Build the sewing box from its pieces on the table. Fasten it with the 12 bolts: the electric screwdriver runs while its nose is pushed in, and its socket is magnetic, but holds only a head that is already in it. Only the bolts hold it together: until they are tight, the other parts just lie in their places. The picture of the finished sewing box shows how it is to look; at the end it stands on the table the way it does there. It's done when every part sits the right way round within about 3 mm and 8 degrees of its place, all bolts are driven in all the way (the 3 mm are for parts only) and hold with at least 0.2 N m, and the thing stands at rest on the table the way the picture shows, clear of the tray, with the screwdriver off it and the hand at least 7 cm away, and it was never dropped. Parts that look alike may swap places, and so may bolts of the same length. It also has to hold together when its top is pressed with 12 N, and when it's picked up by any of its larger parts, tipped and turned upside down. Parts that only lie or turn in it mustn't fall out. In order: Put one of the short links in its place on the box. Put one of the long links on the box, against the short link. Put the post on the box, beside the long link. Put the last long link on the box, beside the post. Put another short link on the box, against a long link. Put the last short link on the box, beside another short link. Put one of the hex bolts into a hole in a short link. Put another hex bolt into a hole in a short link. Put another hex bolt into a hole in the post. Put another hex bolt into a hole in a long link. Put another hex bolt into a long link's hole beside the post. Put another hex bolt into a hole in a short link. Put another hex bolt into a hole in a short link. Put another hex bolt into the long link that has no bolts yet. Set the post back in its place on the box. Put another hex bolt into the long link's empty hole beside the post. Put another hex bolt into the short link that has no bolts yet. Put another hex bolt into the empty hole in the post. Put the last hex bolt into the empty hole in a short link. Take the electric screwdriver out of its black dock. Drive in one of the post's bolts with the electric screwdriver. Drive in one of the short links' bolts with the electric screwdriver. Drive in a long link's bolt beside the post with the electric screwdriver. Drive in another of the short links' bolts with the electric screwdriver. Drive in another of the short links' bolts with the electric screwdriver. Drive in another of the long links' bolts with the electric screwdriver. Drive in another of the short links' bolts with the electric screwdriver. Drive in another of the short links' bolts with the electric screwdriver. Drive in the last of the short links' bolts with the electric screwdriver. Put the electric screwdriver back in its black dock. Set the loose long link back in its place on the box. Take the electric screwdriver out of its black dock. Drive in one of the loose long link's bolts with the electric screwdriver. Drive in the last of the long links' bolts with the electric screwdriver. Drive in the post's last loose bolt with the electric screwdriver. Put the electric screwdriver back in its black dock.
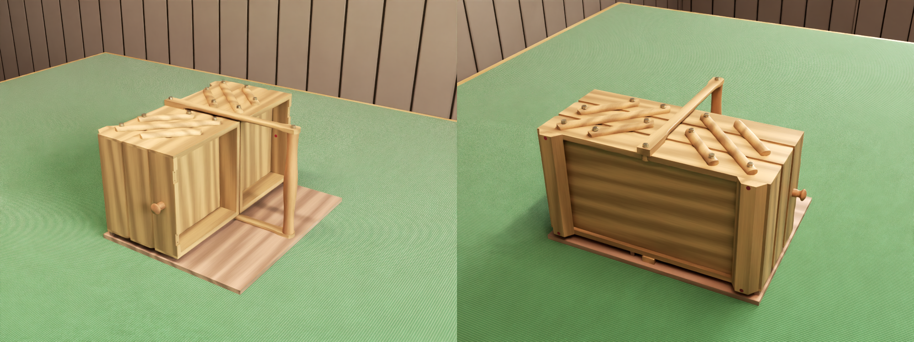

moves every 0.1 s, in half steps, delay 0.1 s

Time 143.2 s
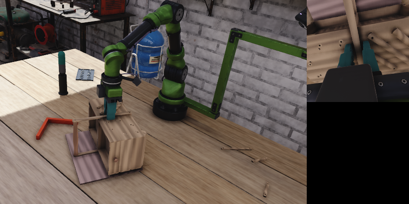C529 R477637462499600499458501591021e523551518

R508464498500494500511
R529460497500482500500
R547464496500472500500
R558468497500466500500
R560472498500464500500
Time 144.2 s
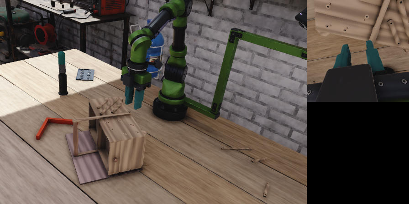C529 R499622461499600498423501564032e533546530

R560486498501462497500
R560492496501464497500
R561496496500464500500
R561500496500464500500
R559504494500464500500
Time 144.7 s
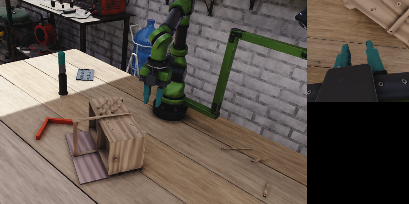C529 R515618461500600499406501534032e537545534

R559508494500464500500
R560512496500464500500
R558518497502464499500
R558522497502462499500
R558524497499462498500
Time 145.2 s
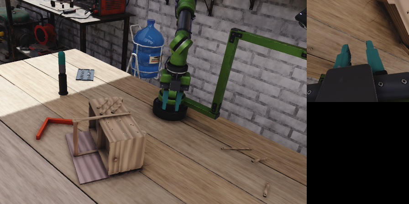C529 R531621460500600499400500501032e539545535

R560528496499464498500
R560532498500464500500
R561534500500464500500
R558536505500464500500
R559536507500464500500
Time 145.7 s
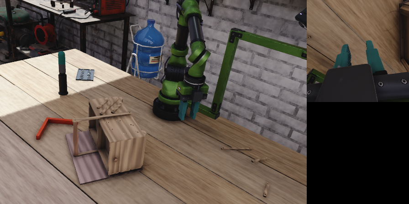C529 R546629459501600500406501466032e540545532

R559536507500464500500
R557536507500464500500
R558536511500462500500
R559534513499462498500
R555534514499464498500
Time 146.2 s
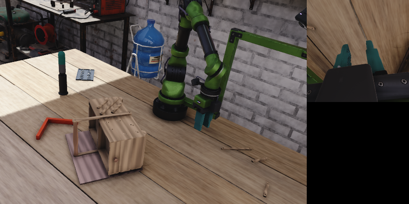C529 R562639461500600500423500437032e542546527

R553534517500464500500
R552534519500464500500
R553536521500464500500
R554536525500464500500
R553534528500464500500
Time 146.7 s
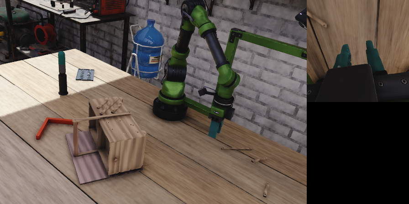C529 R576648466500600500448500415032e544548522

R551534528500464500500
R549534529500464500500
R547534529500464500500
R547534531500464500500
R546534532500464500500
